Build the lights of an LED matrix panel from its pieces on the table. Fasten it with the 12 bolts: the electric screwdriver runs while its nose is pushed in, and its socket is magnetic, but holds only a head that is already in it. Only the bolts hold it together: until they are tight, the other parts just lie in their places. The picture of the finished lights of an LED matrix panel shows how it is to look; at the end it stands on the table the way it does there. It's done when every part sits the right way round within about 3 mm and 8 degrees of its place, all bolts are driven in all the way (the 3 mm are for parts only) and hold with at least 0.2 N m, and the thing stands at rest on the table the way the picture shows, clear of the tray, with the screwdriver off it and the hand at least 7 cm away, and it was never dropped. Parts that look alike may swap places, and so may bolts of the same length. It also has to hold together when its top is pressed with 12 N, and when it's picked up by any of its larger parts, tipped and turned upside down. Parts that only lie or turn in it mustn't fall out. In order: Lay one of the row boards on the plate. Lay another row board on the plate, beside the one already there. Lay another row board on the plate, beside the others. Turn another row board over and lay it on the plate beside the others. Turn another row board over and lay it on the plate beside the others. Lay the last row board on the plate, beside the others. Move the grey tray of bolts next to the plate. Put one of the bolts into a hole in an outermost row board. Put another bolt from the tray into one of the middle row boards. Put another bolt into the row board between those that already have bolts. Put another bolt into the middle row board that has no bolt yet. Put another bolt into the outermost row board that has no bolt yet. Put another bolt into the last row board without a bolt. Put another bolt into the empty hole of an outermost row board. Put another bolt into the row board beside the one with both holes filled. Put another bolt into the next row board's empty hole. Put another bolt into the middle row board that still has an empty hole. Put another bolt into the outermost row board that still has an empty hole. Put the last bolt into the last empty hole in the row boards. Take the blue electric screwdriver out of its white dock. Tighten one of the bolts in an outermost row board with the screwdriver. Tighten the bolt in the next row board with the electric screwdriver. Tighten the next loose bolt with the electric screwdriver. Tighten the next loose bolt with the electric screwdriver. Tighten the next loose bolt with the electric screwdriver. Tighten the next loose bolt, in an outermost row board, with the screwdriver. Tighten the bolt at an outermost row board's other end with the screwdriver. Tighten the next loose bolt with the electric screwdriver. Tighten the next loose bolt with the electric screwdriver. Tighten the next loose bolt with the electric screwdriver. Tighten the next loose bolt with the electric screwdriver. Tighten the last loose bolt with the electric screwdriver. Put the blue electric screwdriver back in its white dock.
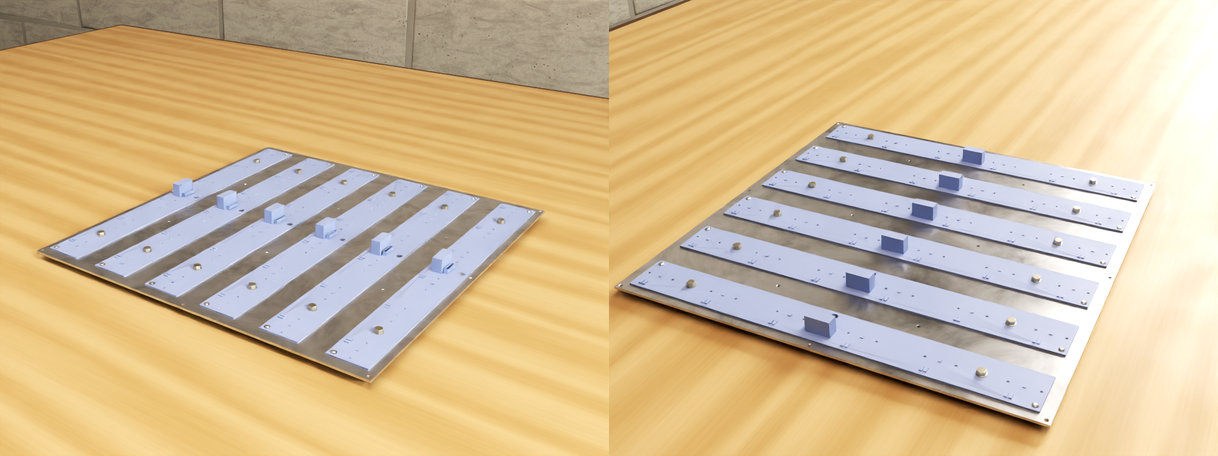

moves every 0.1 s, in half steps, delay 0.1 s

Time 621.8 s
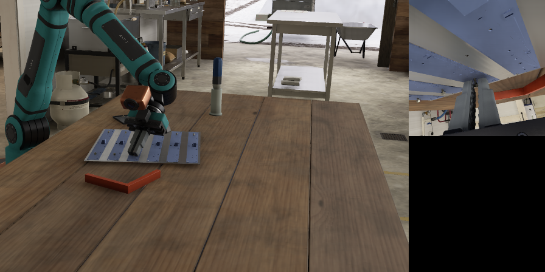C517 R454626607472566430593500463006

hold
hold
hold
hold
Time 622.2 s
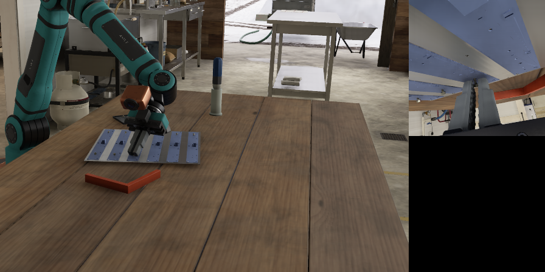C517 R454626607472566430593500463006

hold
hold
hold
hold
